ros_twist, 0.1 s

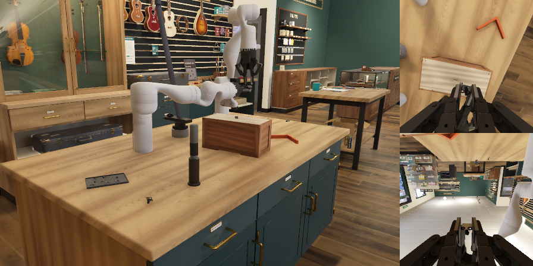R 418 28 307, 0 100 0, -100 0 0, 20. L 414 54 349, 1 9 -100, 94 33 4, 20. Camera 1226 -1304 464, -62 75 -24, 77 64 1

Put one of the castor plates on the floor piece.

right_twist: {linear: {x: 0.000, y: 0.000, z: 0.000}, angular: {x: 0.00, y: 0.00, z: 0.00}}
right_gripper: {position: 0.000}
left_twist: {linear: {x: 0.000, y: 0.000, z: 0.000}, angular: {x: 0.00, y: 0.00, z: 0.00}}
left_gripper: {position: 0.000}
